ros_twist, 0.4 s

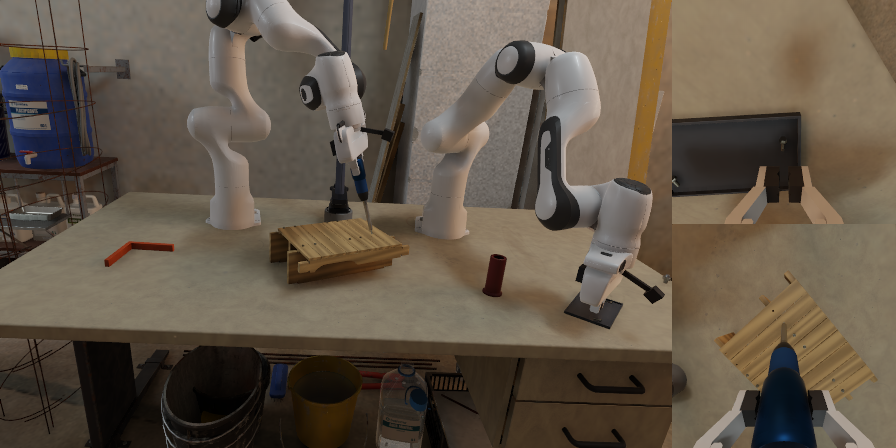R 377 35 280, 5 28 -96, 97 -25 -2, 36. L 605 582 40, 2 -2 -100, 71 -71 2, 7. Camera 1473 -36 515, -94 2 -33, 0 100 5

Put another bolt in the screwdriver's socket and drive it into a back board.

right_twist: {linear: {x: 0.000, y: -0.002, z: -0.016}, angular: {x: 0.00, y: 0.00, z: 0.00}}
right_gripper: {position: 0.027}
left_twist: {linear: {x: -0.001, y: 0.000, z: -0.027}, angular: {x: -0.20, y: -0.20, z: -0.01}}
left_gripper: {position: 0.008}
